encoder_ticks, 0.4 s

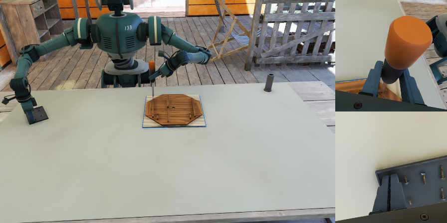R joints 56 66 -64 82 -102 83 -108, 466 -453 16, 0 1 -100, -85 -52 0, 2. L joints 27 61 -21 117 -59 90 -66, 322 190 174, -28 -76 -59, -94 35 0, 29. Torso joints 322. Base. Camera 1610 221 793, -83 3 -55, 5 100 -1
2686,2800,1321,2981,890,2992,822,2,2351,2745,1814,3379,1379,3067,1297,29,322,0,0,2048

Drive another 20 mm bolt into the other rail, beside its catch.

2686,2801,1321,2981,889,2991,821,0,2400,2730,1807,3366,1391,3090,1328,0,322,0,0,2048
